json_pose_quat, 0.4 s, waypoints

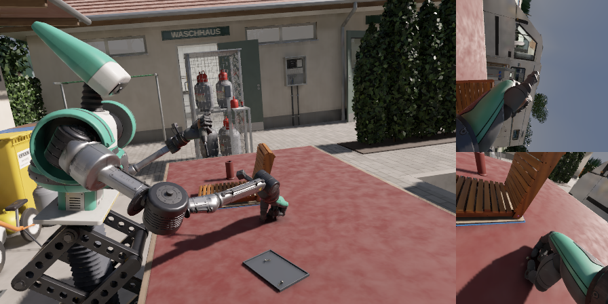R 589 -54 -4, -22 22 -95, 71 70 0, 0, tips 18 36 106, 18 59 107, 6 43 74, -10 40 66, -21 39 59. L 433 328 343, 29 -61 74, -95 -24 18, 0, tips 67 -95 79, 22 -48 81, 5 -45 79, -12 -42 78, -30 -50 79. Base. Camera 358 -1040 481, 12 97 -22, 99 -14 -9
{"right": {"position": [0.589, -0.054, -0.004], "rotation": [0.144, -0.380, -0.912, -0.063], "gripper": 0.000, "thumb": [0.018, 0.036, 0.106], "index": [0.018, 0.059, 0.107], "middle": [0.006, 0.043, 0.074], "ring": [-0.010, 0.040, 0.066], "little": [-0.021, 0.039, 0.059]}, "left": {"position": [0.433, 0.328, 0.343], "rotation": [0.599, 0.328, -0.150, 0.715], "gripper": 0.000, "thumb": [0.067, -0.095, 0.079], "index": [0.022, -0.048, 0.081], "middle": [0.005, -0.045, 0.079], "ring": [-0.012, -0.042, 0.078], "little": [-0.030, -0.050, 0.079]}, "base": [0.000, 0.000, 0.000]}

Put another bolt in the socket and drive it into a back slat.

{"right": {"position": [0.589, -0.053, -0.006], "thumb": [0.018, 0.042, 0.103], "index": [0.019, 0.053, 0.105], "middle": [0.006, 0.043, 0.070], "ring": [-0.010, 0.040, 0.062], "little": [-0.020, 0.039, 0.056]}, "left": {"position": [0.434, 0.328, 0.344], "thumb": [0.065, -0.095, 0.079], "index": [0.022, -0.048, 0.077], "middle": [0.005, -0.045, 0.076], "ring": [-0.012, -0.042, 0.075], "little": [-0.029, -0.050, 0.079]}}
